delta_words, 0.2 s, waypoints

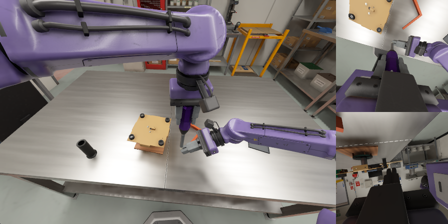R 67 465 245, -88 45 -12, 14 1 -99, 3. L 52 271 242, 0 100 0, 100 0 3, 34. Base. Head -3 45. Camera 583, 0 71 71, 100 0 0

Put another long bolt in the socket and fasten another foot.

R right 0 close 2 L down 9 near 1 tipaway 0 close 10 B500500500 E499500
